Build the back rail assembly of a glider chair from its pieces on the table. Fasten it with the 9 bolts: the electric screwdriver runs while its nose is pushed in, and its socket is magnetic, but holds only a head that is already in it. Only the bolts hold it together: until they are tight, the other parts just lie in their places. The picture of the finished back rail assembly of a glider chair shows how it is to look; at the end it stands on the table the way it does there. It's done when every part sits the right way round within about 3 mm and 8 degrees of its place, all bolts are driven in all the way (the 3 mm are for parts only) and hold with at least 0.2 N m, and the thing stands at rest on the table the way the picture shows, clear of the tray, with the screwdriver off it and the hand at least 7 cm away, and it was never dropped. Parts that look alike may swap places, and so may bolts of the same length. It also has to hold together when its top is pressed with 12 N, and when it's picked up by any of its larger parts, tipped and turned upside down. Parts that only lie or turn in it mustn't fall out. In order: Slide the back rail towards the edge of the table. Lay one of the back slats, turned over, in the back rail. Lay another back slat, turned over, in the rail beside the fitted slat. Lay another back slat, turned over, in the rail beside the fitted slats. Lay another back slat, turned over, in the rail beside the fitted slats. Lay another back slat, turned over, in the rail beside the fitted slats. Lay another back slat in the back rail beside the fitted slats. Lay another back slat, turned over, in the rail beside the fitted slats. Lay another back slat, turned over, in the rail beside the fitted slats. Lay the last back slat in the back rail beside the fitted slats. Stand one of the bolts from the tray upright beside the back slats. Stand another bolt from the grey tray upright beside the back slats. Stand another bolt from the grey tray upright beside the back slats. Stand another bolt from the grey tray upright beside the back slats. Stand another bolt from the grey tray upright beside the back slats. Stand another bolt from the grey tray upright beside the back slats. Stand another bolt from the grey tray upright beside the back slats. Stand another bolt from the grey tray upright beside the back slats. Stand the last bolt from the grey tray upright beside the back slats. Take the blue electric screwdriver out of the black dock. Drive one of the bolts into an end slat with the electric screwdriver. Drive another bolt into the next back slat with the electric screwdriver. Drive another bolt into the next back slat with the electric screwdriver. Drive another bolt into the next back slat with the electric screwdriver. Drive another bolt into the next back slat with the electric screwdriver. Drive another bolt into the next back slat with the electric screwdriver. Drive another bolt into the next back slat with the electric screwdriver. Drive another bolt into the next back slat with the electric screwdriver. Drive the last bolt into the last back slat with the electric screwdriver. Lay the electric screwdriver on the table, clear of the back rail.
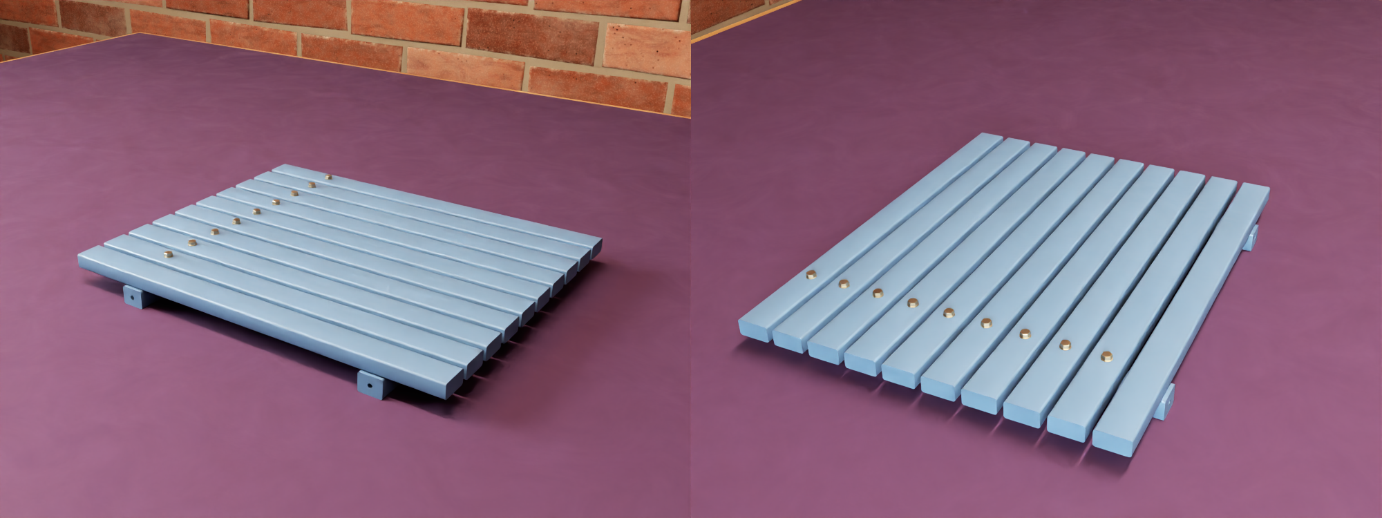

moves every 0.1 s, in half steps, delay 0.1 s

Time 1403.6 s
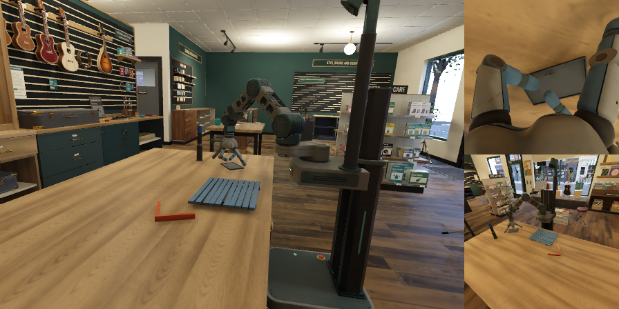C512 R498591615500600500565500576025t500478627i624500638m500521627r376500638e533481570

R500508511500512500500e499512503
R503512518500522500500
R504516520503530501500
R503520523503530501500
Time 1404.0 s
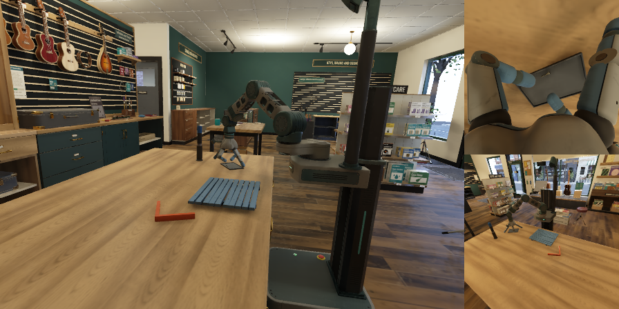C512 R499593618500600500575500566035t500473627i624500638m500527627r376500638e533484572

R502518519500526500500
R503520512500516500500
R502522506500508500500
R502520499
